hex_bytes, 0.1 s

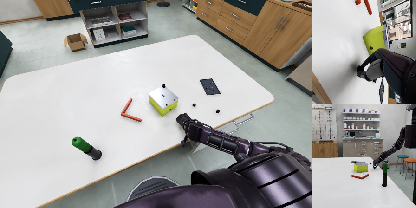R 155 642 332, 36 88 30, -63 -1 78, 5, tips 13 27 104, 13 53 105, 5 38 54, -9 35 48, -18 35 44. Base. Head -18 54. Camera 1424, 0 81 59, 100 0 0

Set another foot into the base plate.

7D681E7CA7FE6E87EAFFF800800800800800800800800800800800800800800800800800800800800
